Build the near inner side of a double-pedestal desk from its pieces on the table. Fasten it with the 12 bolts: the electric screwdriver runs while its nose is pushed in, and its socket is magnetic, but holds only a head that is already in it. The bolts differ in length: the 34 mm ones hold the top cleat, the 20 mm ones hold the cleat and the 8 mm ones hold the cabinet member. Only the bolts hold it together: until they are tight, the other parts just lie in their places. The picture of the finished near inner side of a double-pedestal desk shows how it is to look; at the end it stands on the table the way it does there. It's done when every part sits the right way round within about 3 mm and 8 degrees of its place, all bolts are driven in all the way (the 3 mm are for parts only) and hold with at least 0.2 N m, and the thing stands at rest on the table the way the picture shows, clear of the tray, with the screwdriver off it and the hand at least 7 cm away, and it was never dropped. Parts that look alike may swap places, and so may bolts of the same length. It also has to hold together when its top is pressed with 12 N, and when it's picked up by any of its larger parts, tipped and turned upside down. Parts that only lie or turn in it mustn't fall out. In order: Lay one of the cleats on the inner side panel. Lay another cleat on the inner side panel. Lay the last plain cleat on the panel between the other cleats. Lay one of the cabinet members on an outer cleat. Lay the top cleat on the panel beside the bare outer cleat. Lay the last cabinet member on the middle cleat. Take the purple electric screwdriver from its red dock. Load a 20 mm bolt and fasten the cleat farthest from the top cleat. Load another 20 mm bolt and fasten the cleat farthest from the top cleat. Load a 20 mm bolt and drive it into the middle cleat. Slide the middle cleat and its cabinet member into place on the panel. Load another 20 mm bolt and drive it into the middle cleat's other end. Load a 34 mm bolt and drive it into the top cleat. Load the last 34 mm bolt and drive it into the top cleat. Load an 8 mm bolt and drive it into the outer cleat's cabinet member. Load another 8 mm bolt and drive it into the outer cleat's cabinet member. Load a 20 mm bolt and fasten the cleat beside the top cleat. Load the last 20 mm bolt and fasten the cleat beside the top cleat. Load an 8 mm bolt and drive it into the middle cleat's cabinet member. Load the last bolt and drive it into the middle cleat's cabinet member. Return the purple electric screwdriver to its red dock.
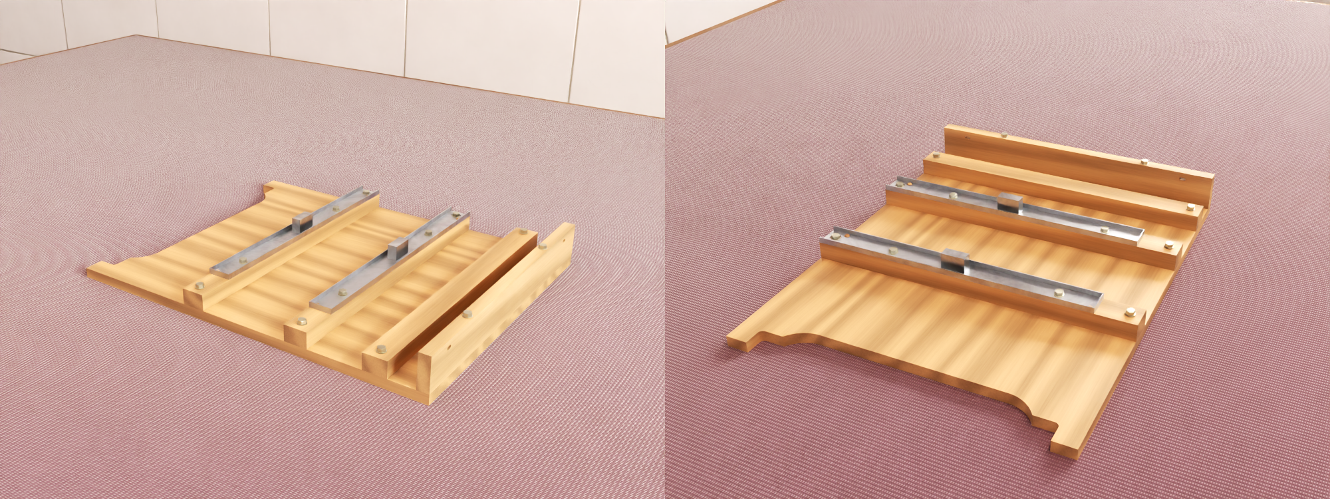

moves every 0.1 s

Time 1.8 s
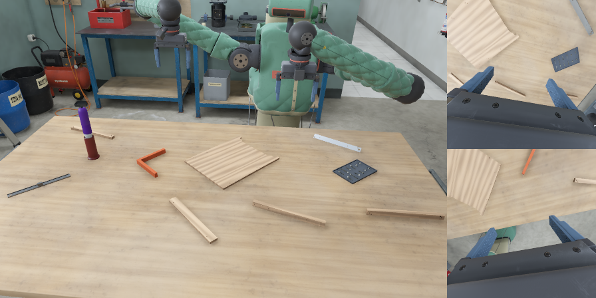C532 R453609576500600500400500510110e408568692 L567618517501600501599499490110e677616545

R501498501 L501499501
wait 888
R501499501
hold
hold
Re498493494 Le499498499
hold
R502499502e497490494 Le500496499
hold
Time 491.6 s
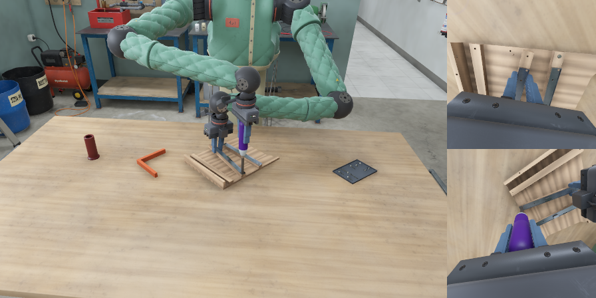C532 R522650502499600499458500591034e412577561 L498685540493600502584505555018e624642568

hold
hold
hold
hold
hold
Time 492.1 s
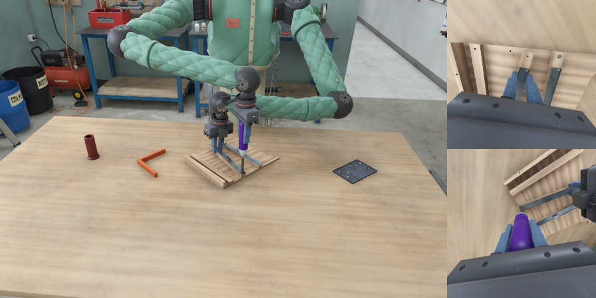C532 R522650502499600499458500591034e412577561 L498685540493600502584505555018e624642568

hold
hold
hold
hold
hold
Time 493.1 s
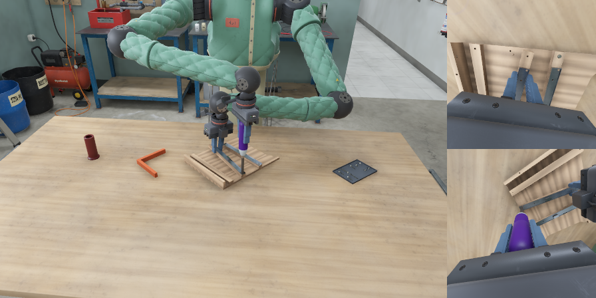C532 R522650502499600499458500591034e412577561 L498685540493600502584505555018e624642568

hold
hold
hold
hold
hold
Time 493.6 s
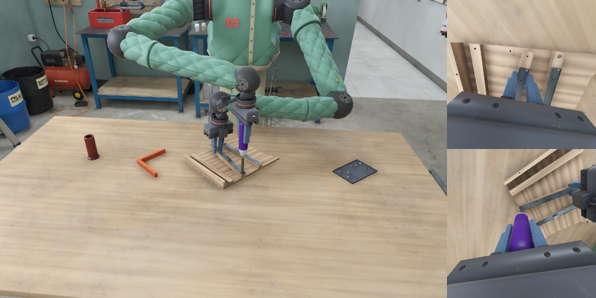C532 R522650502499600499458500591034e412577561 L498685540493600502584505555018e624642568

hold
hold
hold
hold
hold
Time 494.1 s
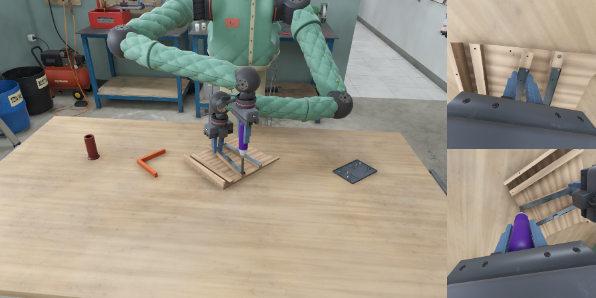C532 R522650502499600499458500591034e412577561 L498685540493600502584505555018e624642568

hold
hold
hold
hold
hold
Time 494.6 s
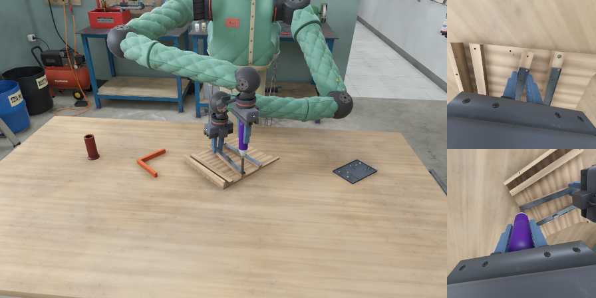C532 R522650502499600499458500591034e412577561 L498685540493600502584505555018e624642568

hold
hold
hold
hold
hold
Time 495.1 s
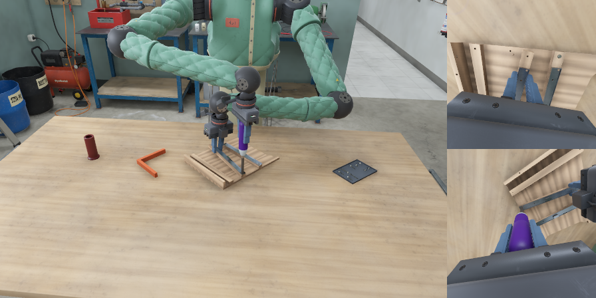C532 R522650502499600499458500591034e412577561 L498685540493600502584505555018e624642568

hold
hold
hold
hold
L499498501500499500500
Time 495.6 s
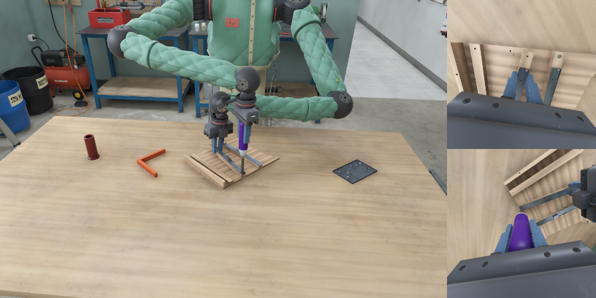C532 R522650502498600499458500591034e412577561 L498685540493600502584505555018e624642568

L498498500
L497498499500497500500
L496498498500497501500
L496499498499496500500
L495499497499496500500
